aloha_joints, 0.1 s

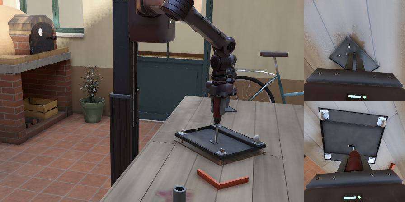R joints 92 56 -124 109 -58 -9 82, 401 -265 936, 1 1 -100, 85 -53 0, 35. L joints 49 60 -95 73 -46 -6 -10, 393 412 775, -1 -2 -100, 93 -37 0, 9. Torso joints 872. Base. Camera 518 -1747 1367, -26 93 -26, 96 27 1
[0.861, 1.040, -1.660, 1.277, -0.801, -0.111, -0.179, 0.08, 1.608, 0.982, -2.164, 1.910, -1.017, -0.163, 1.434, 0.32, 0.872, 0.000, 0.000, 0.000]

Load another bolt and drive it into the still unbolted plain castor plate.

[0.860, 1.037, -1.661, 1.272, -0.800, -0.109, -0.180, 0.09, 1.611, 0.989, -2.164, 1.917, -1.018, -0.167, 1.433, 0.00, 0.872, 0.000, 0.000, 0.000]
